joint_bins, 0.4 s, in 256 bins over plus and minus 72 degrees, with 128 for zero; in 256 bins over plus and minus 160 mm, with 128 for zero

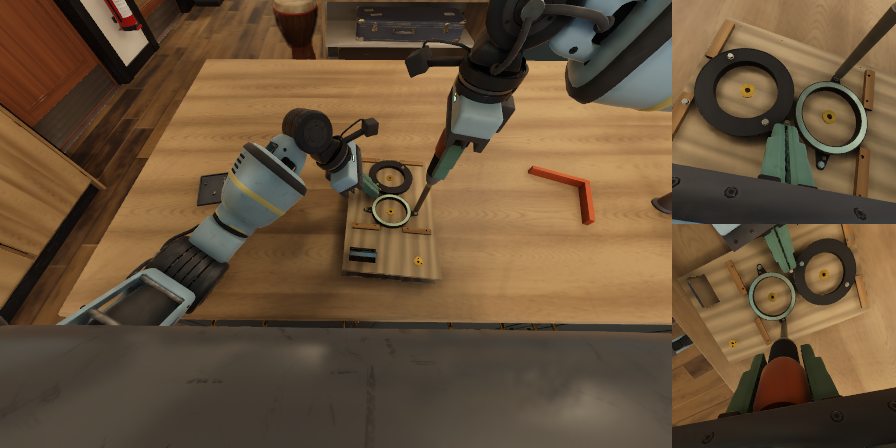R joints 131 40 -89 106 -81 94 -9, 493 -172 190, 1 2 -100, 97 -26 0, 37. L joints 76 2 -40 81 59 -85 139, 547 -79 49, 0 -65 -76, -100 -1 0, 2. Torso joints 349. Base. Camera 201 1 474, 51 1 -86, 1 -100 0

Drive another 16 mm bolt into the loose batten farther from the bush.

130 125 130 125 130 130 129 1 129 128 129 130 129 126 130 0 128 128 128 128
